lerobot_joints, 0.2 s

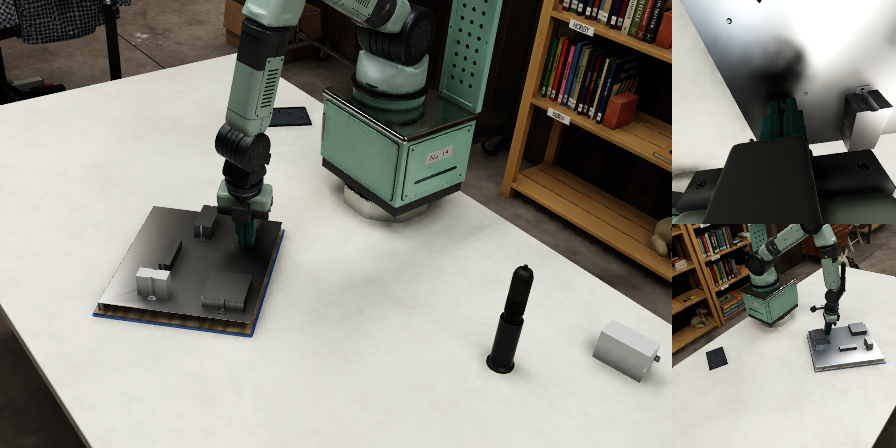R joints -13 52 -5 118 -3 18 -32, 374 10 807, -11 -11 -99, 70 -71 0, 6. Camera 1040 1032 1687, -54 -62 -57, -78 62 7
{"j1.pos": -13.4, "j2.pos": 51.5, "j3.pos": -5.1, "j4.pos": 118.2, "j5.pos": -2.9, "j6.pos": 17.8, "j7.pos": -31.6, "grip.pos": 7}

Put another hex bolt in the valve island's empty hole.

{"j1.pos": -13.5, "j2.pos": 51.7, "j3.pos": -5.1, "j4.pos": 118.3, "j5.pos": -2.9, "j6.pos": 17.6, "j7.pos": -31.5, "grip.pos": 11}
